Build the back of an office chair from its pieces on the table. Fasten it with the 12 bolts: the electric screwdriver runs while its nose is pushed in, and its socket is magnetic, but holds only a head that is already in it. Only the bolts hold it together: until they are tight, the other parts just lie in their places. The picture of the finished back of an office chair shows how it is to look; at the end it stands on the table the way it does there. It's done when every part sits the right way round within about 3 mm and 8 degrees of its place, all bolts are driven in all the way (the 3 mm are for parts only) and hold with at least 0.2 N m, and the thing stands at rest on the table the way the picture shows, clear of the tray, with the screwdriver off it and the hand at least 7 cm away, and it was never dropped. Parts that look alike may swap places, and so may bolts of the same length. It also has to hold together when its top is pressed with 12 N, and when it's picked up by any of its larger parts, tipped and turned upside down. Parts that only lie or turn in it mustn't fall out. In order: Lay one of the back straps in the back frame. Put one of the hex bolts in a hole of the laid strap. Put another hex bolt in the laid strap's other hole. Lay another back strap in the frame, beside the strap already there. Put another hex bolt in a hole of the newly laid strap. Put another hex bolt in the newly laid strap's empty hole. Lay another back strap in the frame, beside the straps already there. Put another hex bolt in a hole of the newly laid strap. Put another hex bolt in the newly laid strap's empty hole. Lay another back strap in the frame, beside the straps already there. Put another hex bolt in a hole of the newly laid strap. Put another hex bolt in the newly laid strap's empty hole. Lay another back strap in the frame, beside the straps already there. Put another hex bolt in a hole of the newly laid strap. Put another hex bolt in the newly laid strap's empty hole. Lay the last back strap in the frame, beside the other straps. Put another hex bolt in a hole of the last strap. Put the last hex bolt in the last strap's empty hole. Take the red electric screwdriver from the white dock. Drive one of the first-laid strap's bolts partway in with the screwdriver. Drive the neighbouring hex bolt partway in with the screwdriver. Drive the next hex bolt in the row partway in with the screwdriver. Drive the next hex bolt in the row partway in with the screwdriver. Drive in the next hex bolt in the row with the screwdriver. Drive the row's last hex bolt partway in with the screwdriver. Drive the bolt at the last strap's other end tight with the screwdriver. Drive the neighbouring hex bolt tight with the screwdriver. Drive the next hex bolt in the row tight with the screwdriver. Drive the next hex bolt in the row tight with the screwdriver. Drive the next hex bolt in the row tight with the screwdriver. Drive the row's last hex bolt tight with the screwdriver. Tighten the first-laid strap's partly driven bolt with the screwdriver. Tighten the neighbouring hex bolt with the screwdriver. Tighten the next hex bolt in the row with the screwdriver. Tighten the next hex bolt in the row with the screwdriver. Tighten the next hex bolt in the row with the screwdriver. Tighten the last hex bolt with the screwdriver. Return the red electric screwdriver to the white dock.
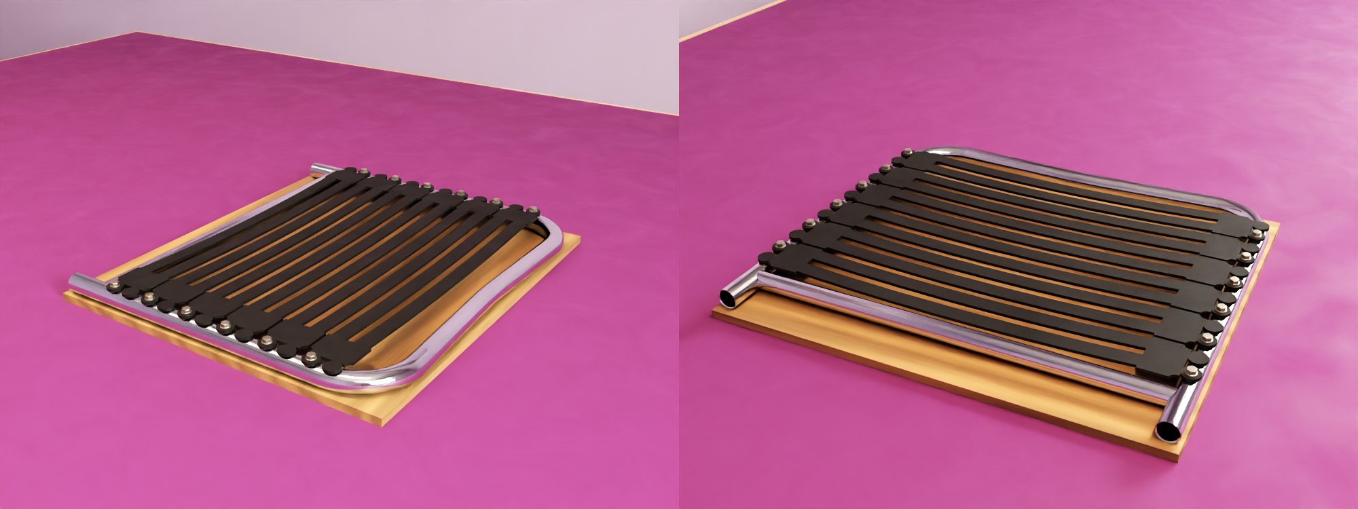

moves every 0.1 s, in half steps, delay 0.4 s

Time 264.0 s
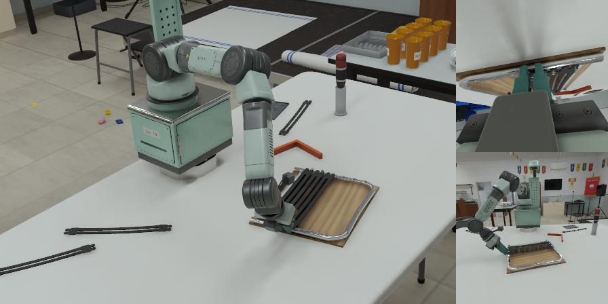C528 R521744597529581551413499550011e501640625

hold
hold
hold
hold
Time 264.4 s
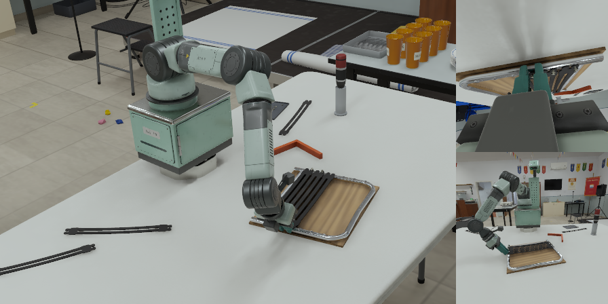C528 R521744597529581551413499550011e501640625

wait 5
R500496502
R500490502
R501484506500496500500
R504480517500488500500
R508478531500476500500
R514478546500466500500
R518480559500456500500
R520486572500448500500
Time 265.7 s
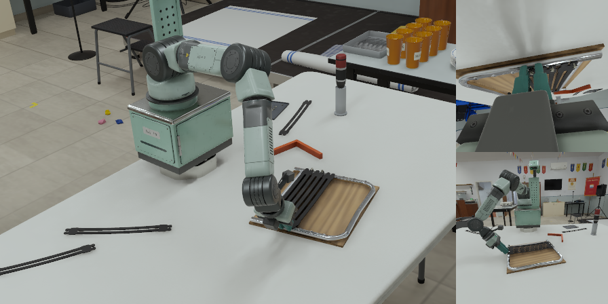C528 R521742598528581552412500548011e502637626

R521488578500444500500
R519492577500442500500e550488560
R519492577500440500500
R518492573502442502500
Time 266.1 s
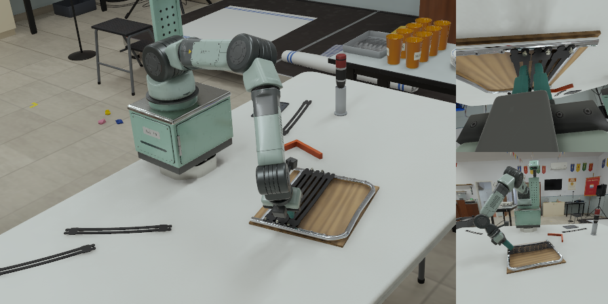C528 R524738606516581556404500528011e507634631

R518494575502444502500
R513496577500444500500
R513498577500444500500
R513498577500442500500
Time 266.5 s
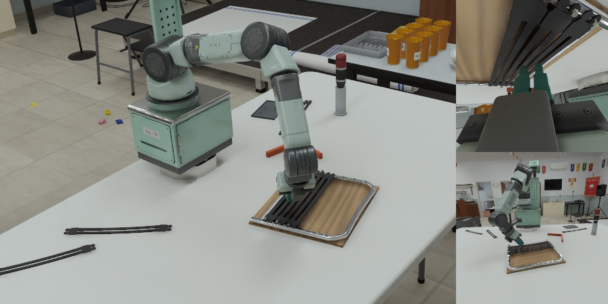C528 R528736624489581557402500481011e519630647

R511500576500442500500e532490585
R511500576500442500500
R514500573500444500500
R514500575500444500500
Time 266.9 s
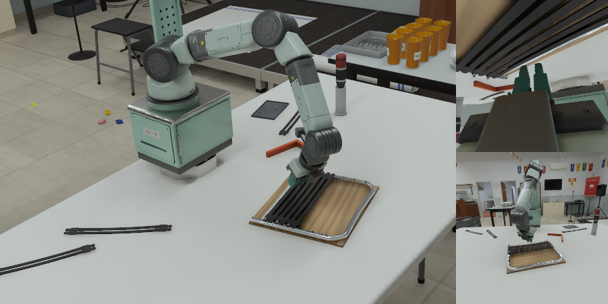C528 R531735639469581550415500447011e524627658

R517498579498442498500
R516498575499444496500
R516498575499444494500
R511500576499444492500
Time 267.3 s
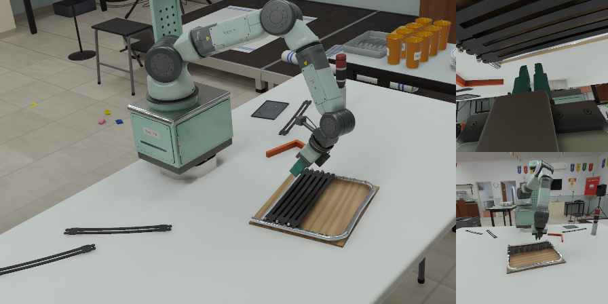C528 R534735656450581530449500414011e531624680

R513500577500444486500
R514502575503446482500e478468582
R516500575505448480500
R515500577505448479500
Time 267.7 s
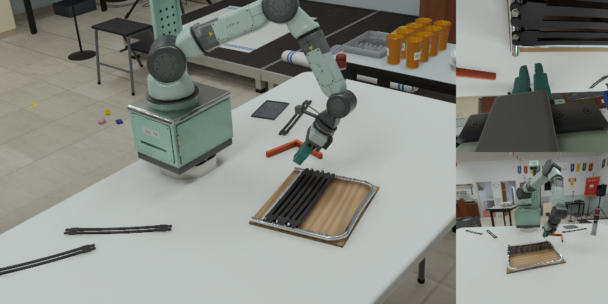C528 R537735670445583510483500401011e531621694

R513502577507448479500
R511502578509448479500
R511502580513448480500
R511502580515448482500
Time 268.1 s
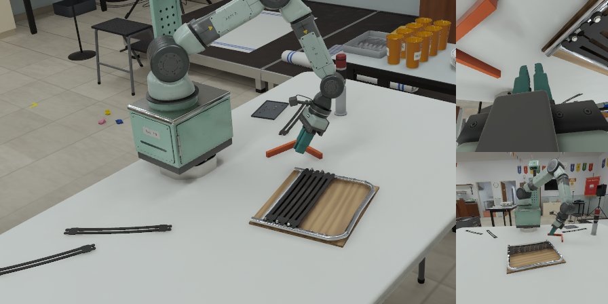C528 R540735689457590489528501404011e525612714

R509500578517448482500
R507500582518448484500
R506500584518448484500
R504502585520448487500
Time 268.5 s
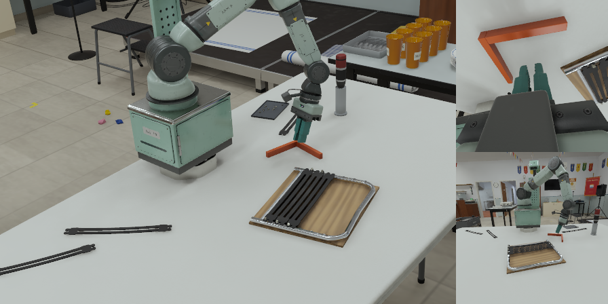C528 R543735705477596483563501422011e519606722

R502502585522448489500
R500500583523448493500
R496498582523448495500
R496500584525448495500
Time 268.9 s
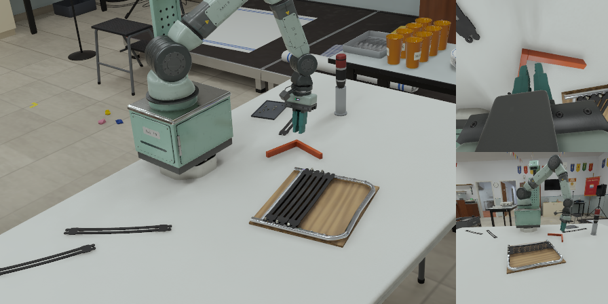C528 R544736720492599489585501447011e516603724

R494502586524448499500
R492502588524448501500
R488502585524448503500
R484504583523448505500
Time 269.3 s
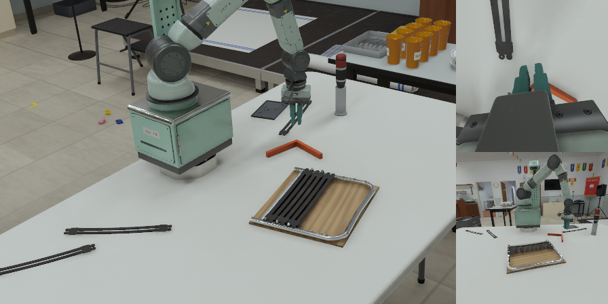C528 R544736741499600506599501488011e517602719

R485502579523450507500
R482502580523448509500e533558478
R483502578521448511500
R479504576520448515500
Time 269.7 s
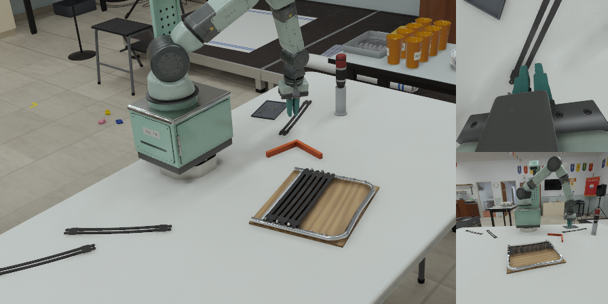C528 R542736757494598520597501523011e522607715

R478504572518448517500
R476506567516450516500
R474508571516448518500
R476510567513450520500
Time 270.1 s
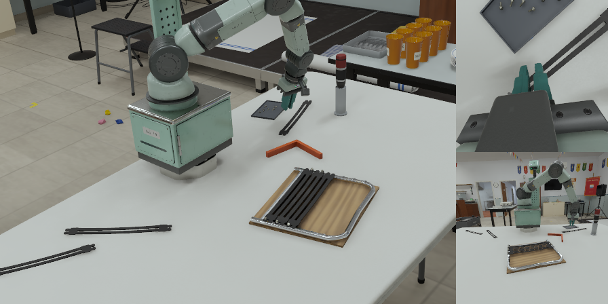C528 R538737776475592530579501561011e531623710

R477512561511454520500
R481516550508462515500
R487518535507472511500
R491518521503484507500
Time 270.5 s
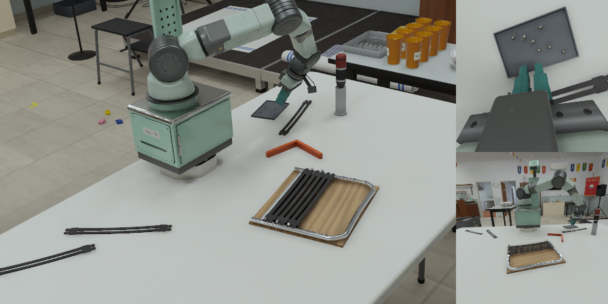C528 R534738788456585527555501584011e534636715

R497516508502494502500
R497512504
R502506502
R502502500500500500500
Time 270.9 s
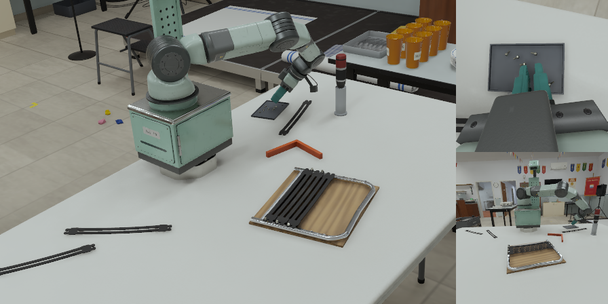C528 R530741799439577517527500596011e532654729

hold
R500500500
hold
hold
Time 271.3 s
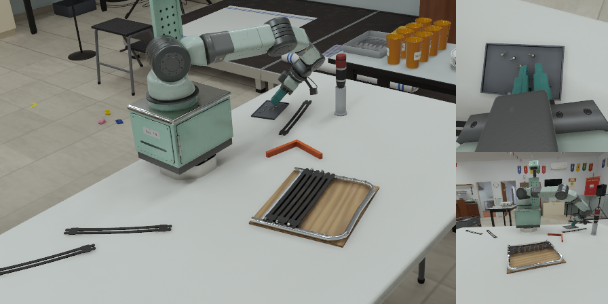C528 R529743800438577516525500597011e531656730

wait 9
R500502500
R500508500
R502516500
R502518502
hold
hold
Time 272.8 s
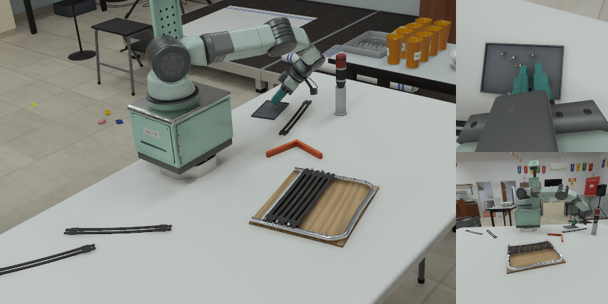C528 R529744800438577516525500597011e531657730

hold
hold
hold
hold
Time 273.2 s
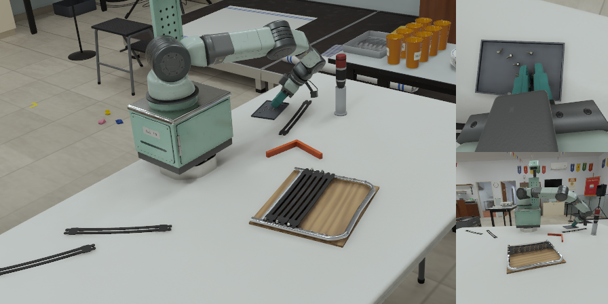C528 R530746801438577516525500597011e531659731

R500502500
R500504500
hold
hold
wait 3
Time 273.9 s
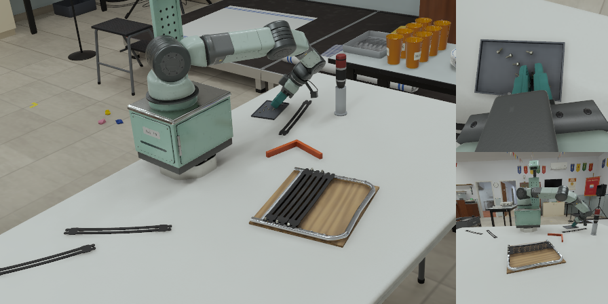C528 R530747801438577516525500597011e531659731

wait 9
R500502500500500500496
hold
hold
R498502498500500500497
hold
R500502500
hold
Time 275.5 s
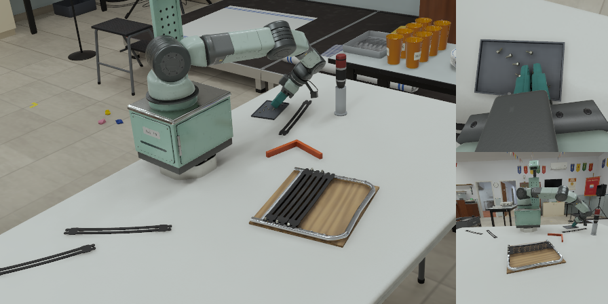C528 R530747801438577516525500597006e531659731

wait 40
R500496500
R500490498
R506480489497506493500
R516472476496512487500
R529468456493518481500
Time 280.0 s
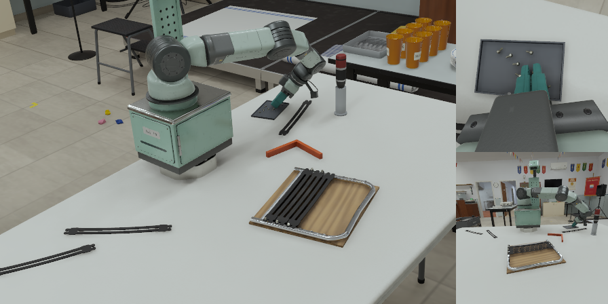C528 R530747801438577516525500597006e531659731

R537470439490526474500
R543474423484532467500
R547478412481536465500
R548484406477540464500
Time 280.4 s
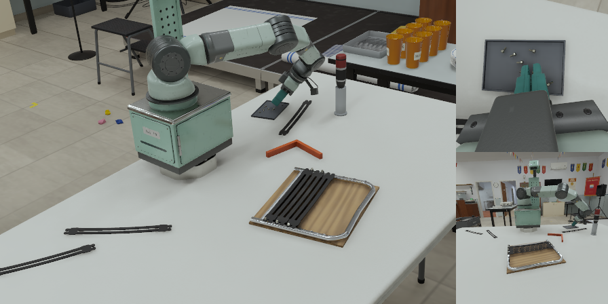C528 R531743798442580518529500596006e532652727

R546488402475540464500
R545492397474540468500
R544496393475540474500
R540500391479540481500
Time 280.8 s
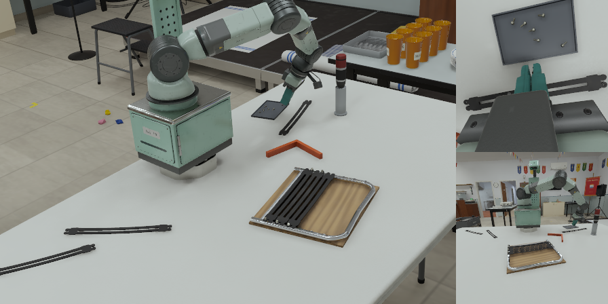C528 R541737780469593518553501585006e530625715

R533500394482538485500
R531502393487540492500
R529502397494540497500
R527502395496542499500
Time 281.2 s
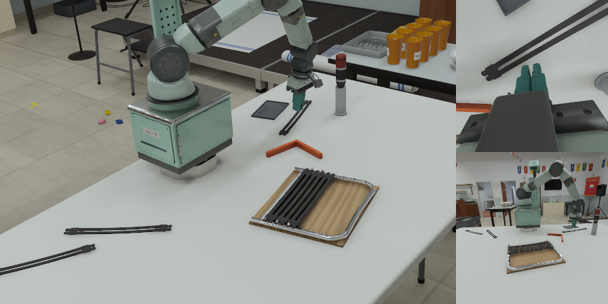C528 R549736761492599508574500568006e525612716

R523500396496542499500
R521500394492540499500
R522498390488540498500e499494478
R519498394480540499500
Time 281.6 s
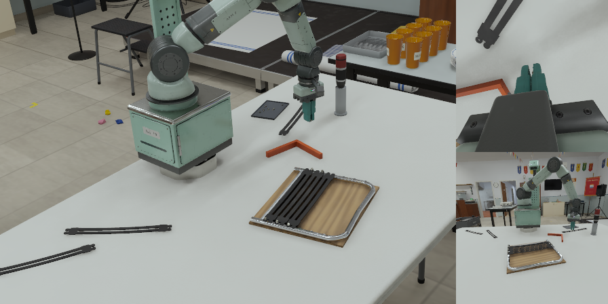C528 R557736735500600500592500539006e523607709

R518500389472542500500
R516502385465542501500
R514504385461542505500
R510506386458540508500
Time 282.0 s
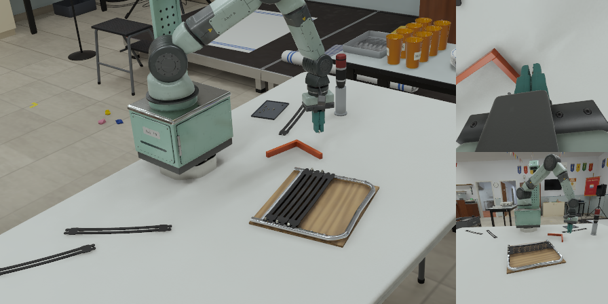C528 R562736713500600494599501510006e523606704

R506508386458540510500
R505512396462538511500
R502514413468532512500
R503516438476524511500
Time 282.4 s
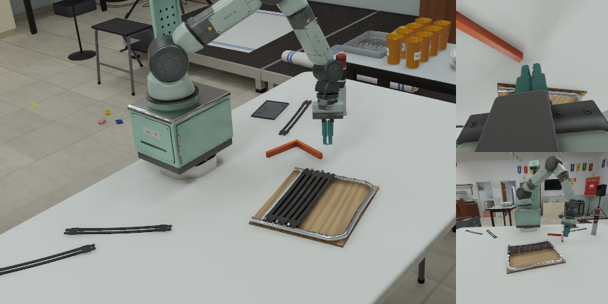C528 R565736692494596473599501483006e525610708

R502514458485516508500
R501512478492508503500
R499510490
R500506500
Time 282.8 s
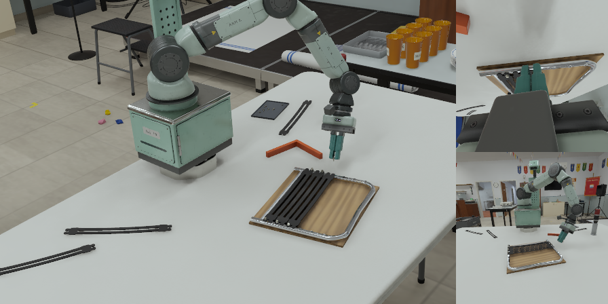C528 R566738670477585453590501457006e531624710

hold
hold
hold
hold
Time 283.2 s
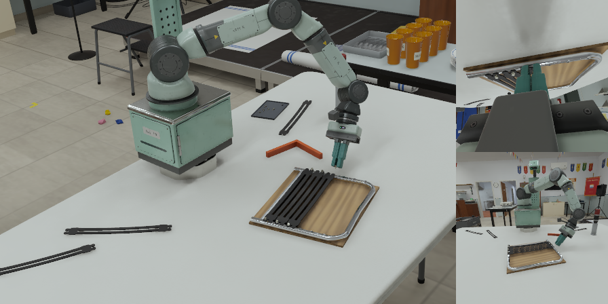C528 R566741664470580448586500450006e533631708

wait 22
R497504495
R490508486
R484512482
R490508486
hold
